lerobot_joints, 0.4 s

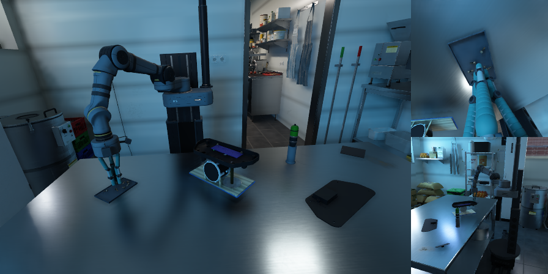R joints 26 5 64 92 -2 28 -36, 552 -269 36, 2 3 -100, -13 -99 -3, 12. Torso joints 817. Base. Camera 1294 107 512, -93 3 -37, 5 100 -5
{"j1.pos": 26.0, "j2.pos": 5.3, "j3.pos": 64.0, "j4.pos": 91.6, "j5.pos": -1.5, "j6.pos": 27.9, "j7.pos": -36.1, "grip.pos": 9, "t1.pos": 817.4, "forward.pos": 0.0, "left.pos": 0.0, "turn_left.pos": 0.0}

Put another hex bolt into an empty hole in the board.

{"j1.pos": 27.5, "j2.pos": 3.2, "j3.pos": 55.4, "j4.pos": 108.0, "j5.pos": 36.1, "j6.pos": 27.6, "j7.pos": -67.6, "grip.pos": 6, "t1.pos": 817.4, "forward.pos": 0.0, "left.pos": 0.2, "turn_left.pos": 0.0}
